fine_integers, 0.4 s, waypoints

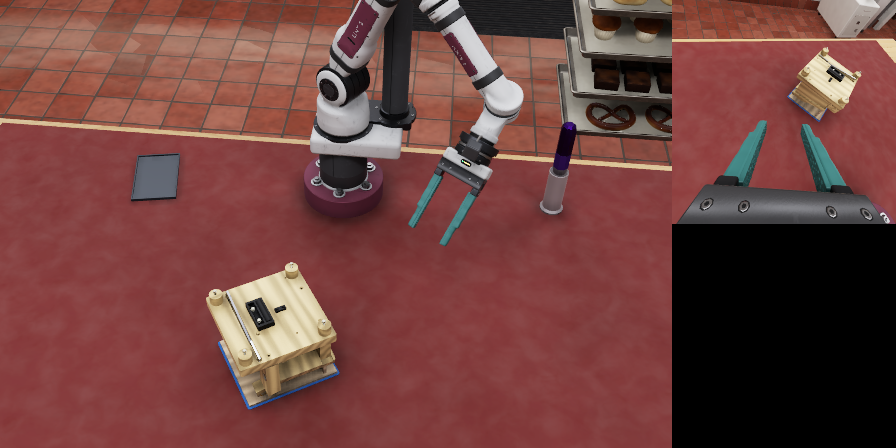R 319 188 219, 55 -42 -73, -42 -89 19, 50. Camera 1340 169 1224, -71 -10 -70, -13 99 -1
31857,18779,21875,25997,-4813,9410,5009

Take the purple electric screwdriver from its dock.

22291,27998,21726,28909,-3724,2948,5009
